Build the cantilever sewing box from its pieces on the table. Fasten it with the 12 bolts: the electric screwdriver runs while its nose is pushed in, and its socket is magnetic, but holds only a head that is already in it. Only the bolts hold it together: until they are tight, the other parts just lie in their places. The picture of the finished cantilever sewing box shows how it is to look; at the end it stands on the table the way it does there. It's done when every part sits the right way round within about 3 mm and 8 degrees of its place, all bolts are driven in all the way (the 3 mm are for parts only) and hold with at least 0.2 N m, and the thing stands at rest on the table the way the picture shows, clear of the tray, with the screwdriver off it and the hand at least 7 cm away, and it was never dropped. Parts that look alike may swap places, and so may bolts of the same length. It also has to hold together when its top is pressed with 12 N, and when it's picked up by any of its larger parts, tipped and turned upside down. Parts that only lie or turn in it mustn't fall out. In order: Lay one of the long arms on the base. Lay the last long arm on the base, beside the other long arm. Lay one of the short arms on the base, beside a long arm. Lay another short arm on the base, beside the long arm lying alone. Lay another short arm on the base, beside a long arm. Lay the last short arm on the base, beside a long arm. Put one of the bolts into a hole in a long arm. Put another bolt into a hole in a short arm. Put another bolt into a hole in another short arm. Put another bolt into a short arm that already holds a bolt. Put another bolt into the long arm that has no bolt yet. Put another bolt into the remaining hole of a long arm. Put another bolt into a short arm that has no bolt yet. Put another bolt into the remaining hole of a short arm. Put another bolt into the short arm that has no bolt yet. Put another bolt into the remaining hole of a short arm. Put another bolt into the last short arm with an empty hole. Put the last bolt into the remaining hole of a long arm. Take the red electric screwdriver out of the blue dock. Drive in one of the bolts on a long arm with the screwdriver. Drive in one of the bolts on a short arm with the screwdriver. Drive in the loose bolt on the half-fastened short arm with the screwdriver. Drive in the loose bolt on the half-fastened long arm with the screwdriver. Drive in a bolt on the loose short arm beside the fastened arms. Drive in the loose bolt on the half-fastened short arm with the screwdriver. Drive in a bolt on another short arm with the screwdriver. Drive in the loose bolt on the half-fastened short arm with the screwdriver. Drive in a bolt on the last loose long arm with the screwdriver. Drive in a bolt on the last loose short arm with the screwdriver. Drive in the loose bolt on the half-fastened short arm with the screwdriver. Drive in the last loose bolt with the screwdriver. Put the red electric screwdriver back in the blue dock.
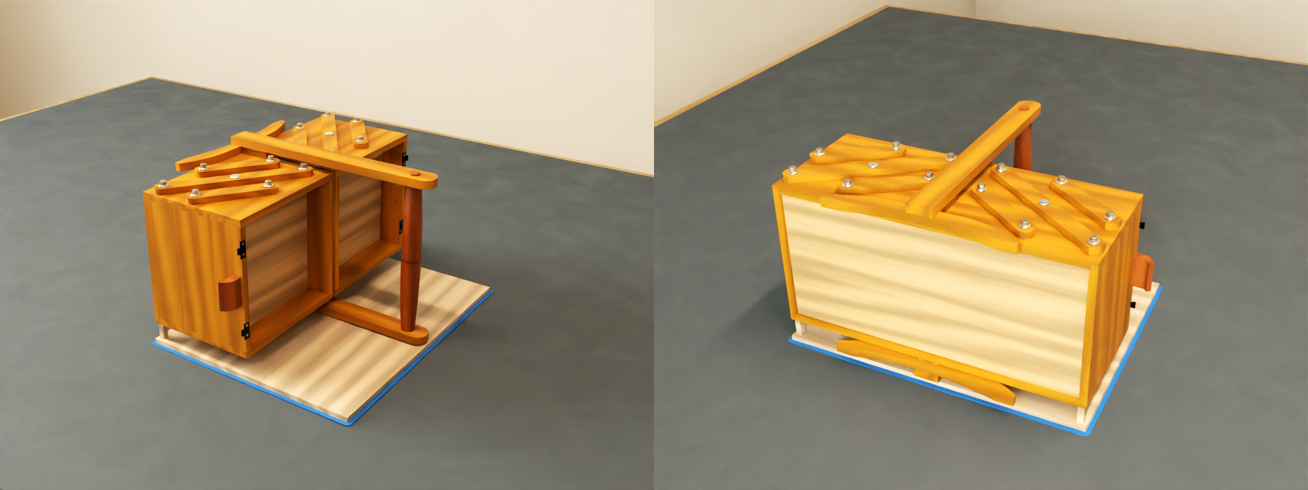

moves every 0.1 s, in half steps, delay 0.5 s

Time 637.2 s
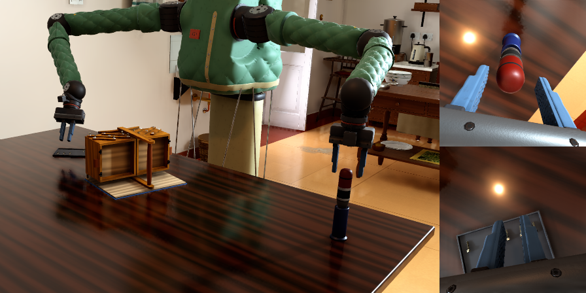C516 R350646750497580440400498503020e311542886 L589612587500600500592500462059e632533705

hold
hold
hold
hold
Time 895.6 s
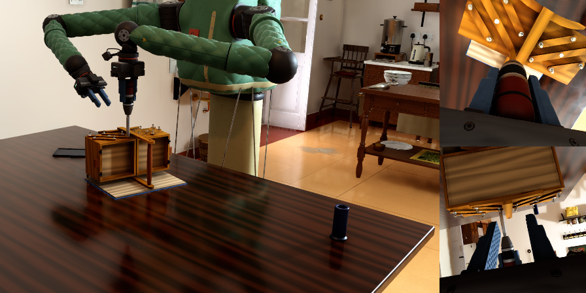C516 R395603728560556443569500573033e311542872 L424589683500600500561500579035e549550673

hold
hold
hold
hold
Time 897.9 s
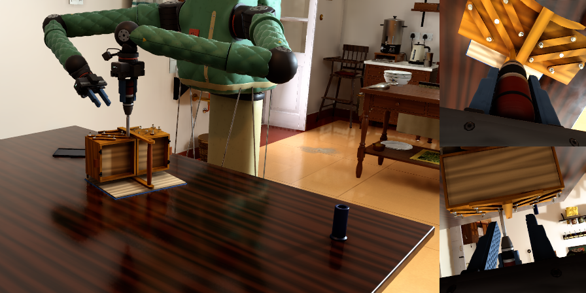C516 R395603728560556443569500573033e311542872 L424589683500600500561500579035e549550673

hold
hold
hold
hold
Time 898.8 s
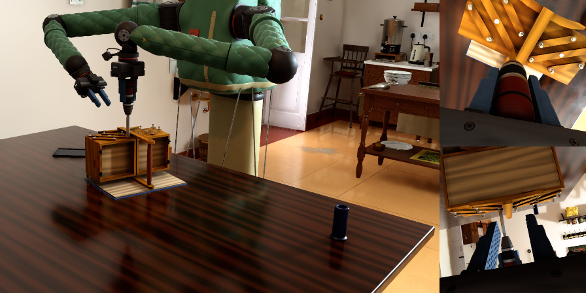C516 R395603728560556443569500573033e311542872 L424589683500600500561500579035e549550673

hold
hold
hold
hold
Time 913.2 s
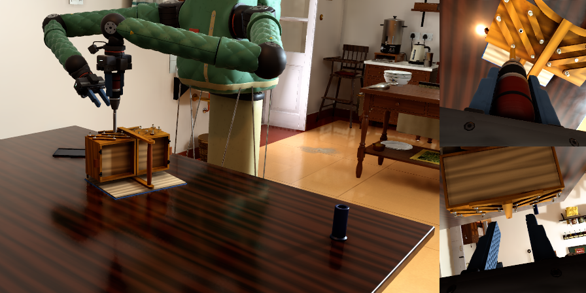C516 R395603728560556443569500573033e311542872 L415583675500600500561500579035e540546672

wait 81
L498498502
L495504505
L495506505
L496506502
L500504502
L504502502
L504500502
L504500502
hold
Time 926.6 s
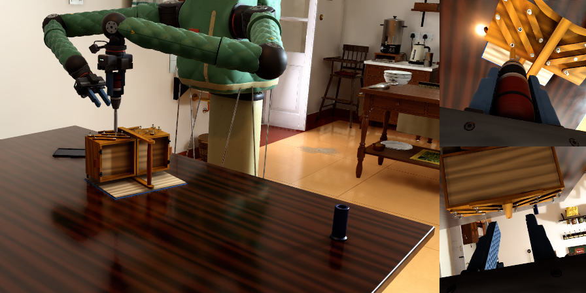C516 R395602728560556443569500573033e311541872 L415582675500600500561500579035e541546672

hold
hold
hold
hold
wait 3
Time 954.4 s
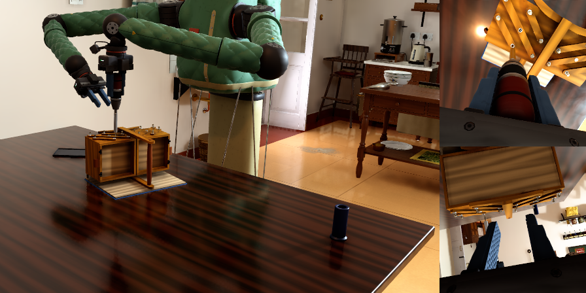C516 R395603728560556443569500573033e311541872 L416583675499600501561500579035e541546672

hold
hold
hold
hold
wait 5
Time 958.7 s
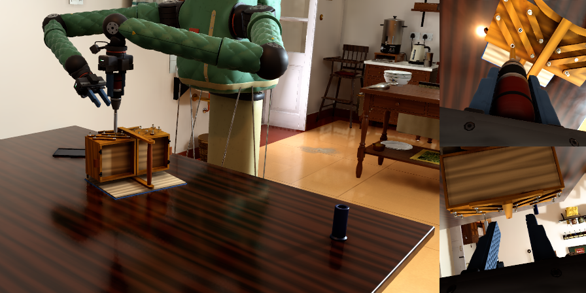C516 R395603728560556443569500573033e311541872 L416583675499600501561500579035e541546672

hold
hold
hold
hold
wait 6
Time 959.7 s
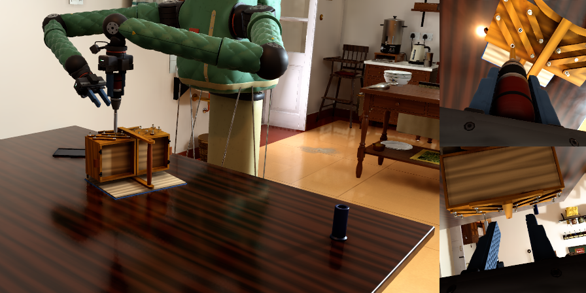C516 R395603728560556443569500573033e311541872 L416583675499600501561500579035e541546672

hold
hold
hold
hold
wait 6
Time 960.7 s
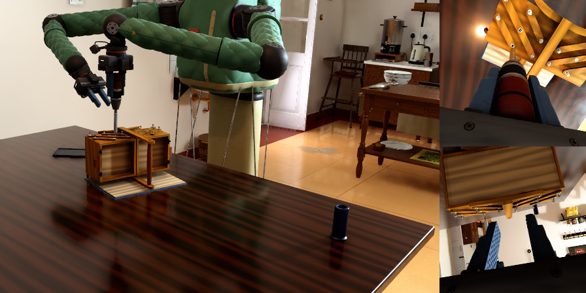C516 R395603728560556443569500573033e311541872 L416583675499600501561500579035e541546672

hold
hold
hold
hold
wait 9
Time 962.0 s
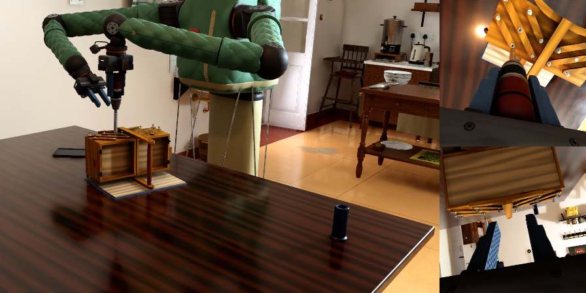C516 R395603728560556443569500573033e311541872 L416583675499600501561500579035e541546672

hold
hold
hold
hold
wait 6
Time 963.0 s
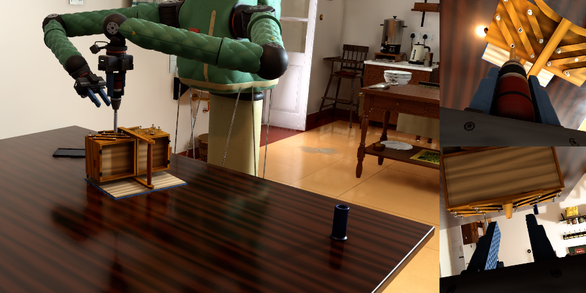C516 R395603728560556443569500573033e311541872 L416583675499600501561500579035e541546672

hold
hold
hold
hold
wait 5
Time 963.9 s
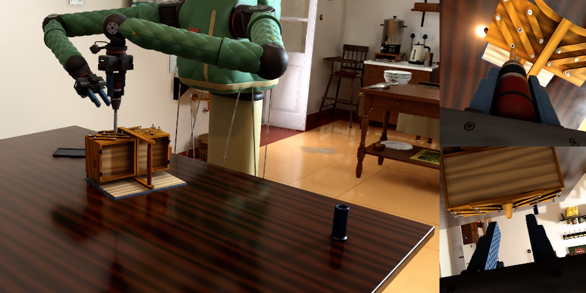C516 R395603728560556443569500573033e311541872 L416583675499600501561500579035e541546672

hold
hold
hold
hold
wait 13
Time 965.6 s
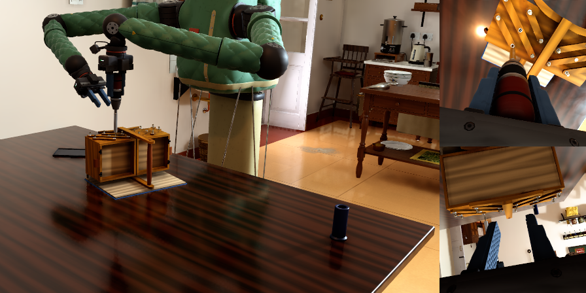C516 R395603728560556443569500573033e311541872 L416583675499600501561500579035e541546672

hold
hold
hold
hold
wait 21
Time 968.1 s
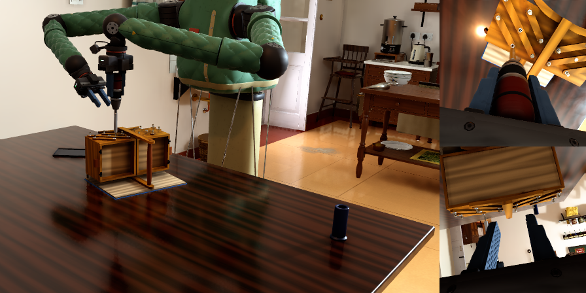C516 R395603728560556443569500573033e311541872 L416583675499600501561500579035e541546672

hold
hold
hold
hold
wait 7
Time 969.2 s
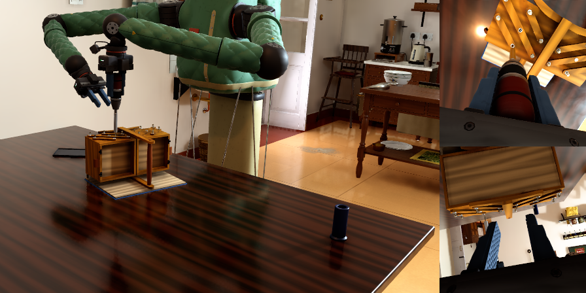C516 R395603728560556443569500573033e311541872 L416583675499600501561500579035e541546672

hold
hold
hold
hold
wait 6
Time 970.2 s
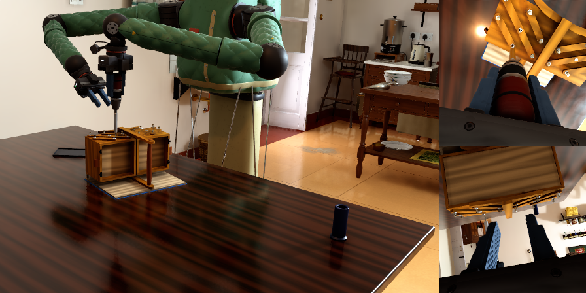C516 R395603728560556443569500573033e311541872 L416583675499600501561500579035e541546672

hold
hold
hold
hold
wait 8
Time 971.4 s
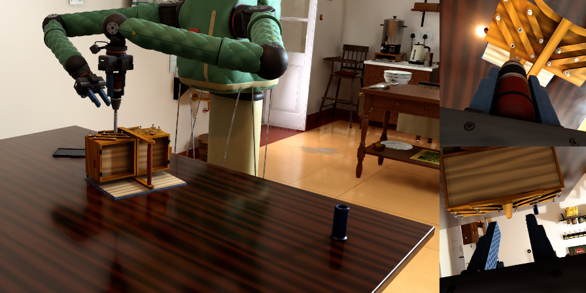C516 R395603728560556443569500573033e311541872 L416583675499600501561500579035e541546672

hold
hold
hold
hold
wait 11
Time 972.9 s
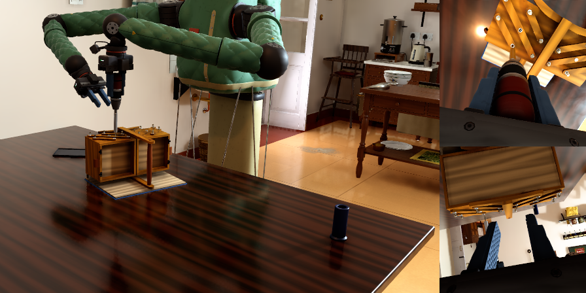C516 R395603728560556443569500573033e311541872 L416583675499600501561500579035e541546672

hold
hold
hold
hold
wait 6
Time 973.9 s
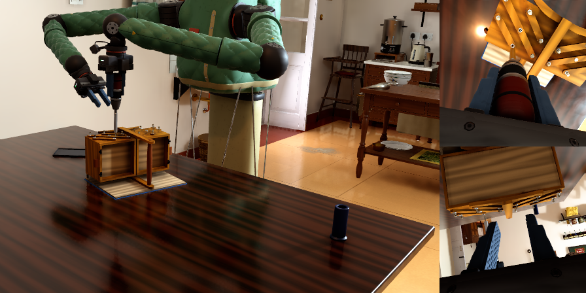C516 R395603728560556443569500573033e311541872 L416583675499600501561500579035e541546672

hold
hold
hold
hold
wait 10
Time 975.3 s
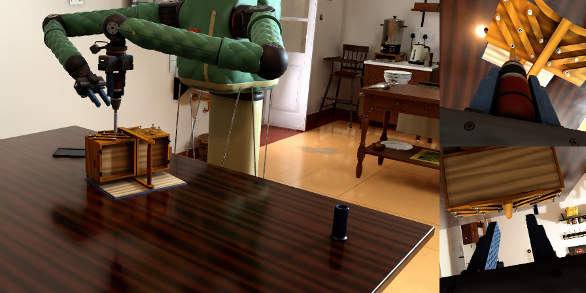C516 R395603728560556443569500573033e311541872 L416583675499600501561500579035e541546672

hold
hold
hold
hold
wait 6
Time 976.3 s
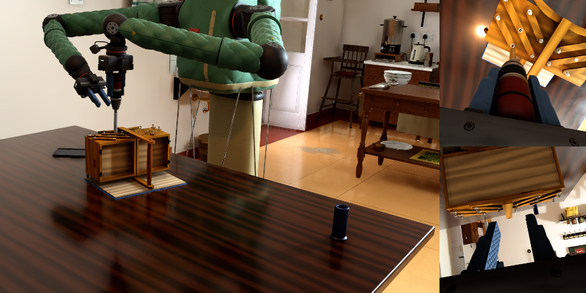C516 R395603728560556443569500573033e311541872 L416583675499600501561500579035e541546672

hold
hold
hold
hold
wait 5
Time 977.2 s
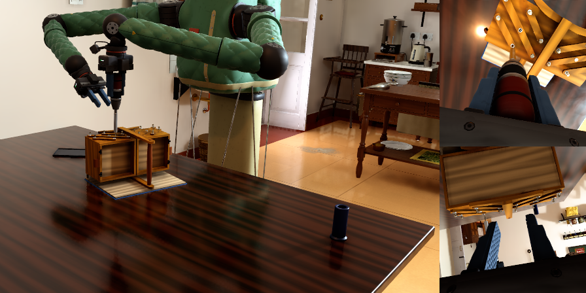C516 R395603728560556443569500573033e311541872 L416583675499600501561500579035e541546672

hold
hold
hold
hold
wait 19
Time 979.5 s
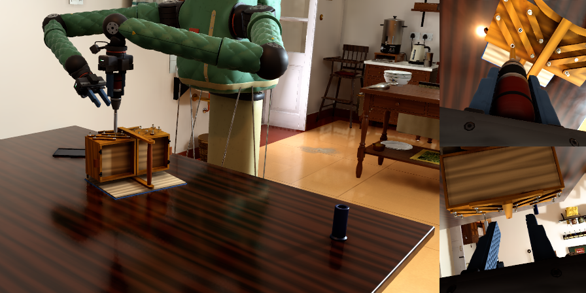C516 R395603728560556443569500573033e311541872 L416583675499600501561500579035e541546672

hold
hold
hold
hold
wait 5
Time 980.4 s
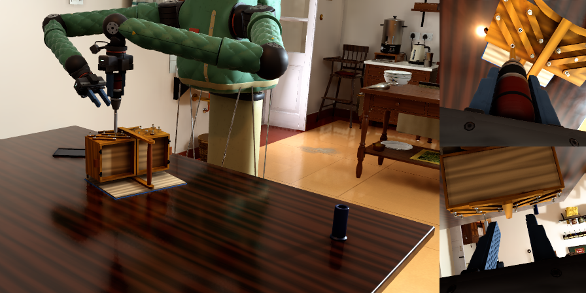C516 R395603728560556443569500573033e311541872 L416583675499600501561500579035e541546672

hold
hold
hold
hold
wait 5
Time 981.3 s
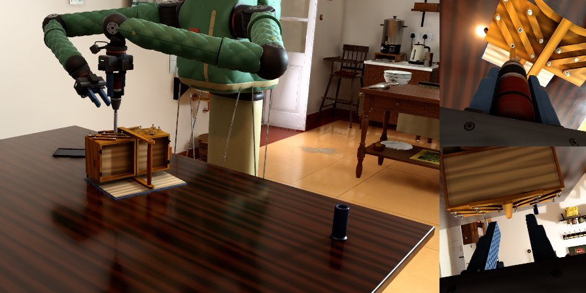C516 R395603728560556443569500573033e311541872 L416583675499600501561500579035e541546672

hold
hold
hold
hold
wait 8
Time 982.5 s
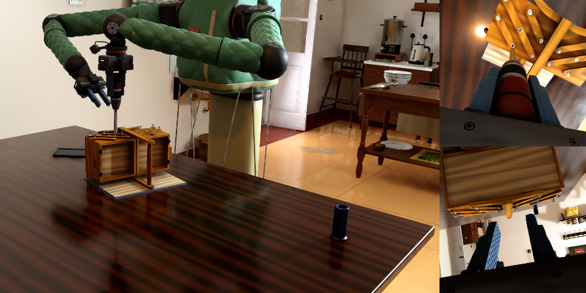C516 R395603728560556443569500573033e311541872 L416583675499600501561500579035e541546672

hold
hold
hold
hold
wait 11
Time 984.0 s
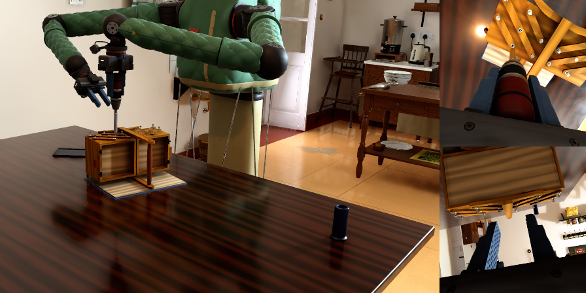C516 R395603728560556443569500573033e311541872 L416583675499600501561500579035e541546672

hold
hold
hold
hold
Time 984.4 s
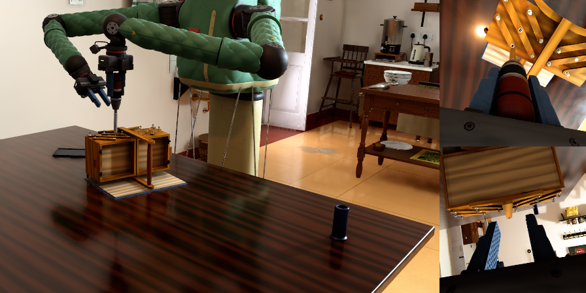C516 R395603728560556443569500573033e311541872 L416583675499600501561500579035e541546672

hold
hold
hold
hold
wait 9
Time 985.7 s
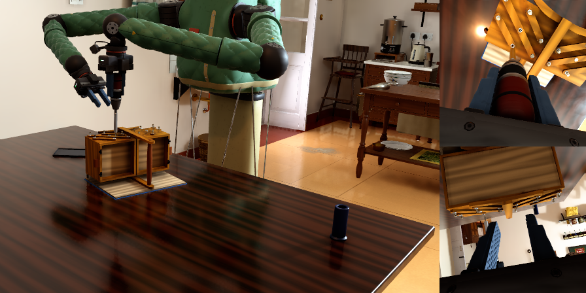C516 R395603728560556443569500573033e311541872 L416583675499600501561500579035e541546672

hold
hold
hold
hold
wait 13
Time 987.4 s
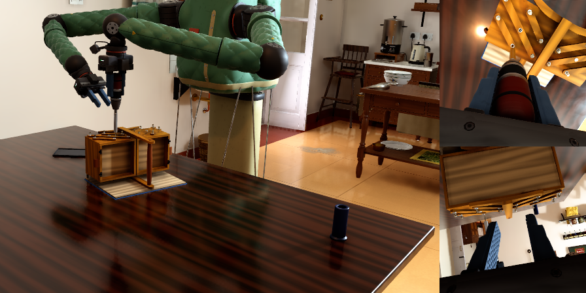C516 R395603728560556443569500573033e311541872 L416583675499600501561500579035e541546672

hold
hold
hold
hold
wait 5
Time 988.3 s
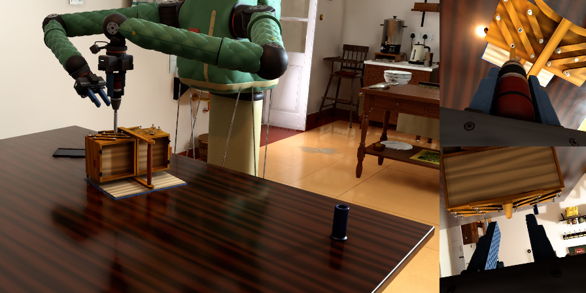C516 R395603728560556443569500573033e311541872 L416583675499600501561500579035e541546672

hold
hold
hold
hold
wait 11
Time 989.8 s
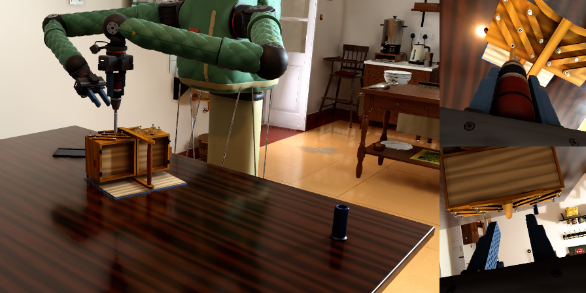C516 R395603728560556443569500573033e311541872 L416583675499600501561500579035e541546672

hold
hold
hold
hold
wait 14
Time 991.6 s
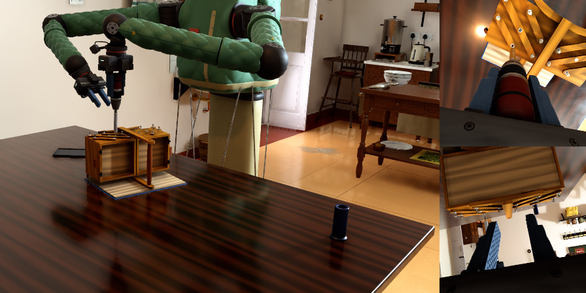C516 R395603728560556443569500573033e311541872 L416583675499600501561500579035e541546672

L500494502
L498494502
L496494502
L495494505500500498500
L497496504
L498496504
L500496502
hold
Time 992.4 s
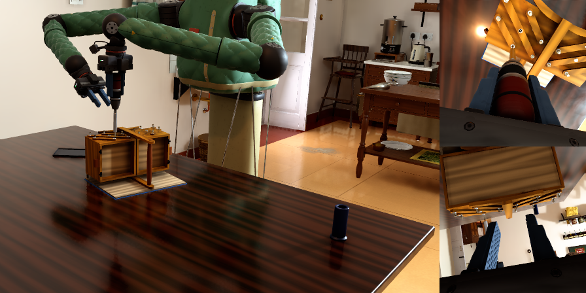C516 R395603728560556443569500573033e311541872 L415583675499600501561500579035e541546672

hold
hold
hold
hold
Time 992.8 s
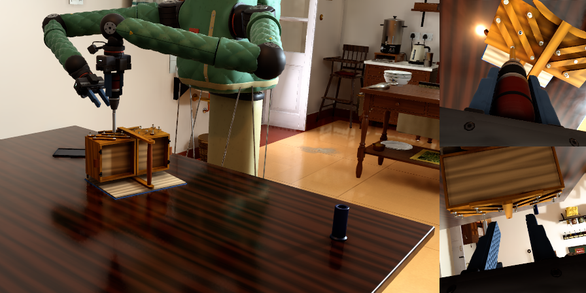C516 R395603728560556443569500573033e311541872 L414583675500600501561500579035e539546672

hold
hold
hold
hold
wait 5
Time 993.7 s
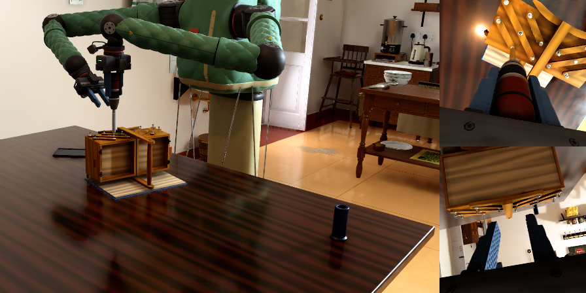C516 R395603728560556443569500573033e311541872 L414583675500600501561500579035e539546672

hold
hold
hold
hold
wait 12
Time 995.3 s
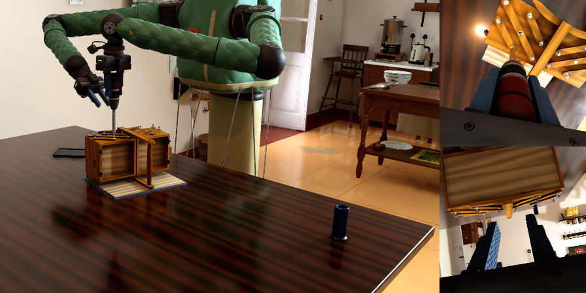C516 R395603728560556443569500573033e311541872 L414583675500600501561500579035e539546672

hold
hold
hold
hold
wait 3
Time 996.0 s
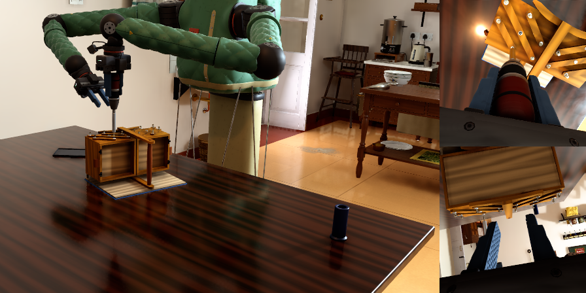C516 R395603728560556443569500573033e311541872 L414583675500600501561500579035e539546672

hold
hold
hold
hold
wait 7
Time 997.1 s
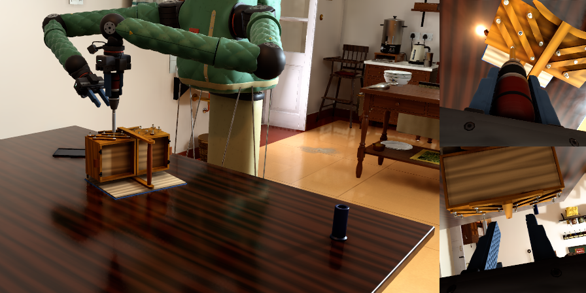C516 R395603728560556443569500573033e311541872 L414583675500600501561500579035e539546672

hold
hold
hold
hold
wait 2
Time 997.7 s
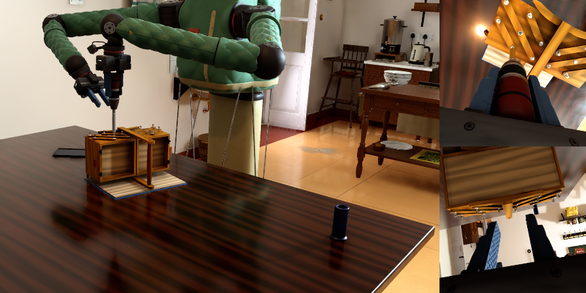C516 R395603728560556443569500573033e311541872 L414583675500600501561500579035e539546672

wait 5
L502496502
L504498502
L504500502
L504502502
hold
hold
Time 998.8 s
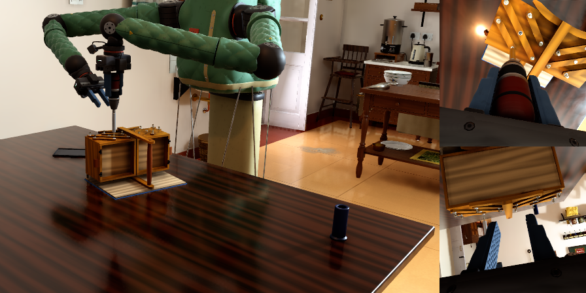C516 R395603728560556443569500573033e311541872 L414583675500600501561500579035e539546672

L500496502
hold
L502496502
hold
